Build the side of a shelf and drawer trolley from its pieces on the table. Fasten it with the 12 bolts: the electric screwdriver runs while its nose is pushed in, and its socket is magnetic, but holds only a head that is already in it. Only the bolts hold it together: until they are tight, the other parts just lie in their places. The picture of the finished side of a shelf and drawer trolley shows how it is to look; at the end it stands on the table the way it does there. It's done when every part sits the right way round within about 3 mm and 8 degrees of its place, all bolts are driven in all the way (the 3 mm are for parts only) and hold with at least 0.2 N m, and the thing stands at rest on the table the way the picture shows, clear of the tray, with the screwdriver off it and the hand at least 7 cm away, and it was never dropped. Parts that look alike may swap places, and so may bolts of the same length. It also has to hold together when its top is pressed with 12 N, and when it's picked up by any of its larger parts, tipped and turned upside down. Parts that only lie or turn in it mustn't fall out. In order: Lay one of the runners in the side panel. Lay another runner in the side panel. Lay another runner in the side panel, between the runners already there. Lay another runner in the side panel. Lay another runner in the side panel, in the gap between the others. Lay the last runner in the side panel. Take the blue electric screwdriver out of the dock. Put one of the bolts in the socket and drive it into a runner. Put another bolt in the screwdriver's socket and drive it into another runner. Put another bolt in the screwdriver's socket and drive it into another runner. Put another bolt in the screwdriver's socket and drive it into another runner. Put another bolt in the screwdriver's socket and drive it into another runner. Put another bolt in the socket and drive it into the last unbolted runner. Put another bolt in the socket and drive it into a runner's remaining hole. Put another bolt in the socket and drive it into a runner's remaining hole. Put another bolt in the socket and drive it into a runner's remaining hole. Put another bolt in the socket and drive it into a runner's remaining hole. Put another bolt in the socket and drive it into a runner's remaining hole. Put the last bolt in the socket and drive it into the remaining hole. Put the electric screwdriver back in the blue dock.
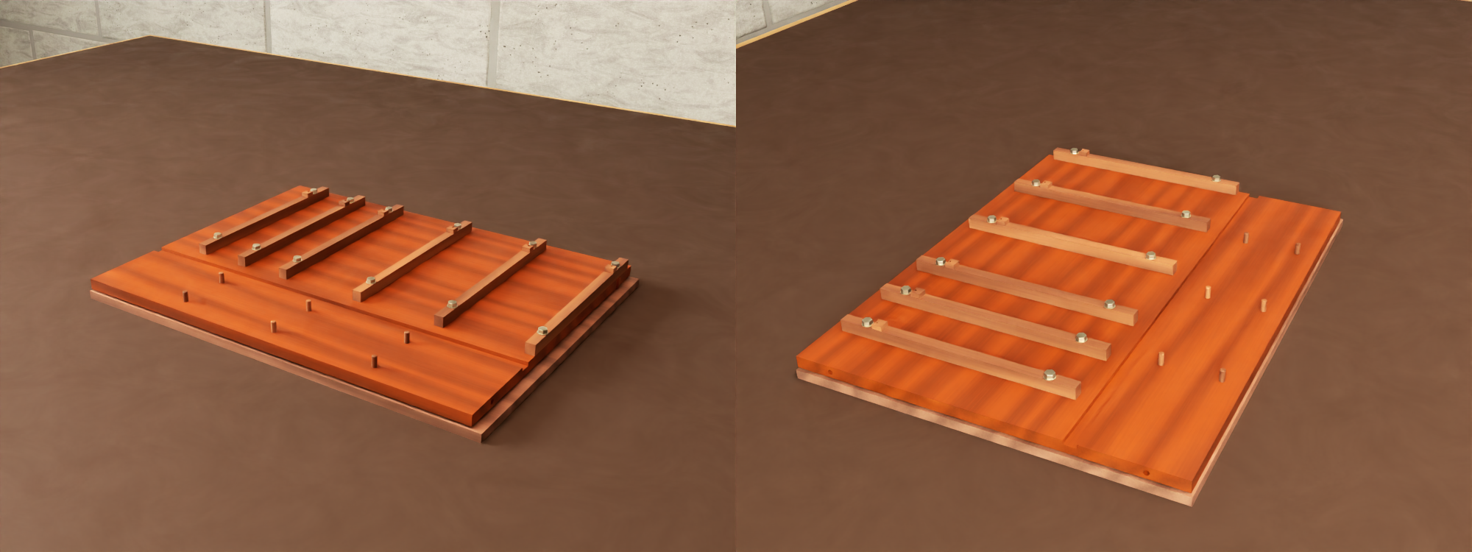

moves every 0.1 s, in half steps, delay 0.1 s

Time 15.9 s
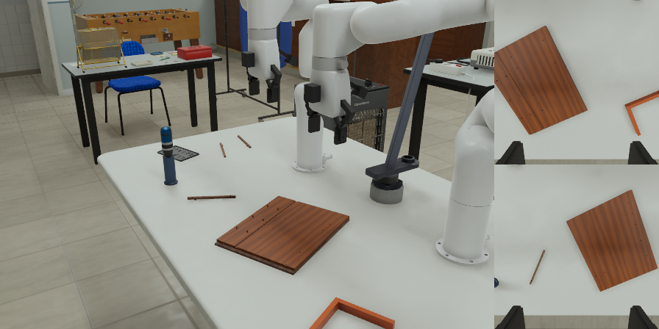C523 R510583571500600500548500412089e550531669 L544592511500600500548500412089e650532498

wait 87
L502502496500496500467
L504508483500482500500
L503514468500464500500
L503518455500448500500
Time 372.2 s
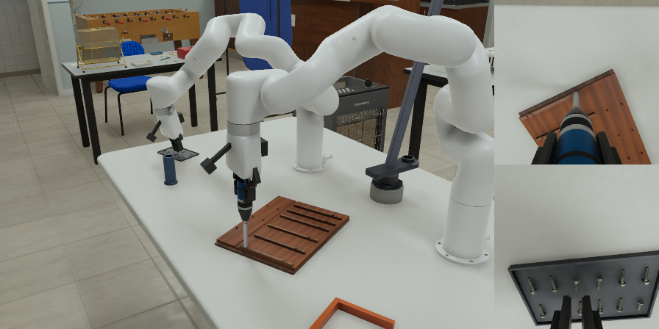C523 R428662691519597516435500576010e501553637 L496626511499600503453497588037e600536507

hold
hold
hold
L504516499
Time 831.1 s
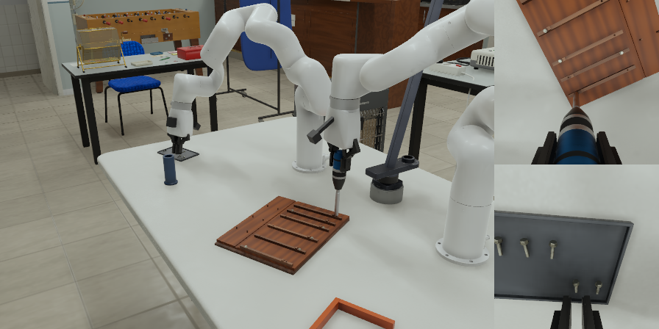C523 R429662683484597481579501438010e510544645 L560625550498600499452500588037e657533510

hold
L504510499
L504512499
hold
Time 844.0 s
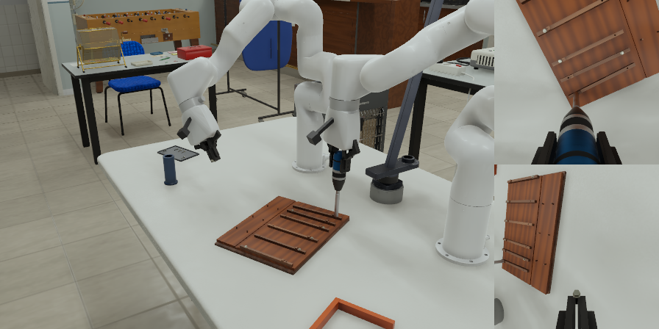C523 R473635588540581457419553526002e536532644 L560625549498600499452500588037e657534512

R531520435471452515500
R529518437469452516500
R527520436469454516500
R528520432468454518500
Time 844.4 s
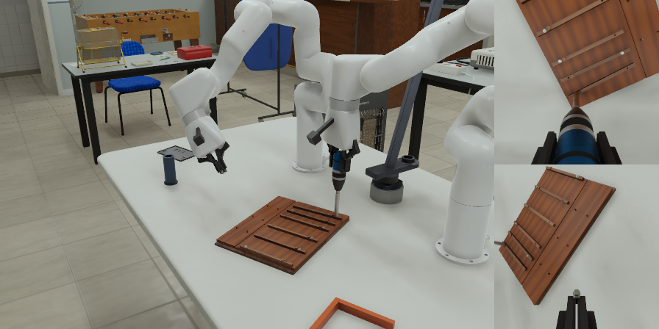C523 R479639576545577456412546489001e534533640 L560625549498600499452500588037e657534512

R529520439468456518500
R531520438465456518500
R529522439465456518500e487514467
R531522435463458519500
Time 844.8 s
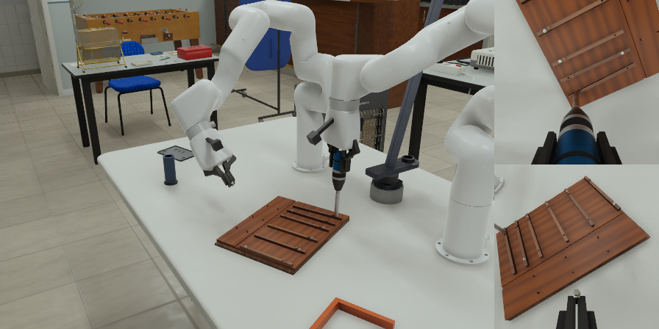C523 R485643562551573453417527451001e530535634 L560625549498600499452500588037e657534512

R537520433465460518500
R543518430472468514500
R554520423478478511500
R563522423488488508500
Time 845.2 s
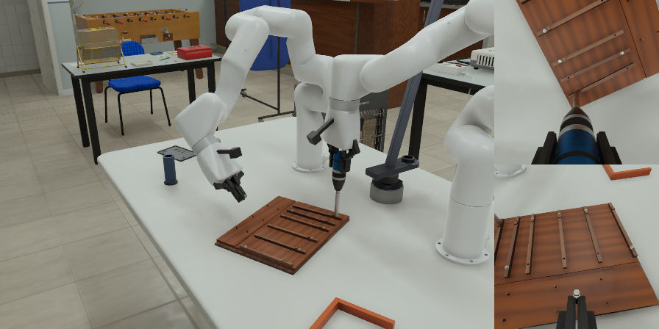C523 R493647547556568452432504427001e527539627 L560625549498600499452500588037e657534512

R568524429495496504500
R562528440
R548538458
R527542476
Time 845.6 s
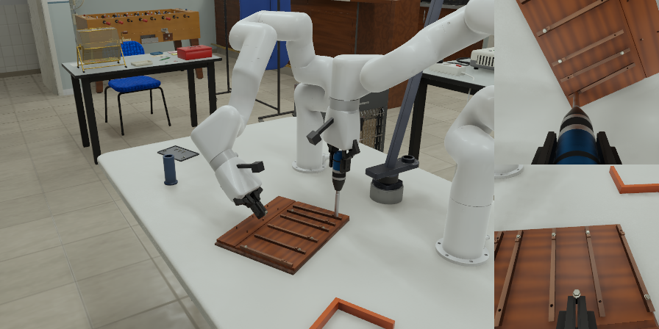C523 R507653533556567452435500424001e528541621 L560625549498600499452500588037e657534512

R519538486
R511524491
R503510497
hold
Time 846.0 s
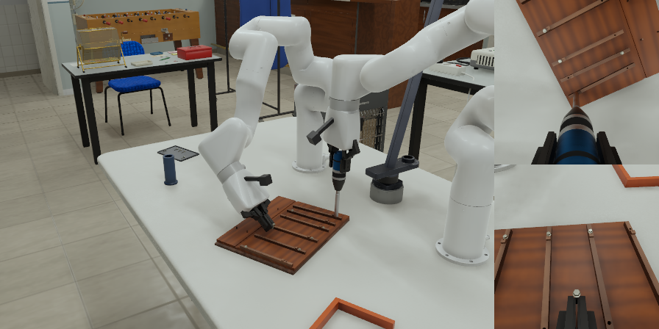C523 R510660530556567451434500425001e526545616 L560625549498600499452500588037e657534512

hold
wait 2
R500502500
R500504500
R500508500
